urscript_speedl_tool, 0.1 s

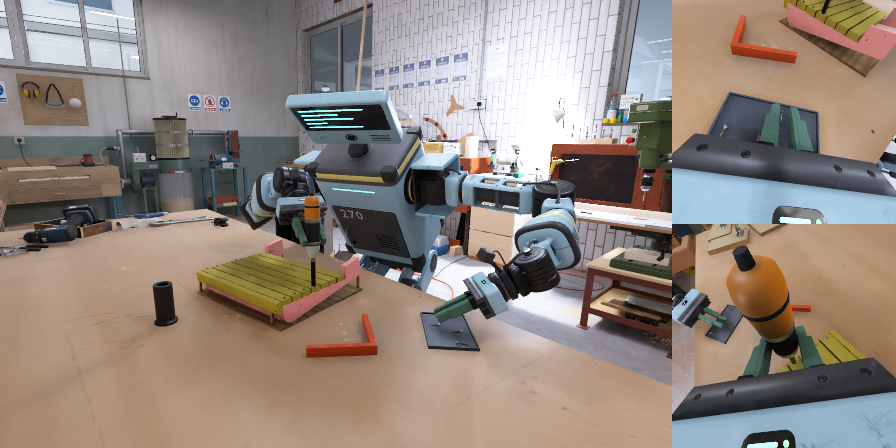R -52 219 826, 33 55 -77, -92 0 -39, 35. L 222 361 744, -86 50 7, 9 1 100, 13. Base. Camera 1153, 0 22 98, 100 0 0

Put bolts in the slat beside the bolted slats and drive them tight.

speedl(in_tool([0.000, 0.000, 0.000, 0.00, 0.00, 0.00]), a=5) # right
rq_move(255) # right
speedl(in_tool([0.000, 0.000, 0.000, 0.00, 0.00, 0.00]), a=5) # left
rq_move(225) # left
set_base([0.000, 0.000, 0.00])
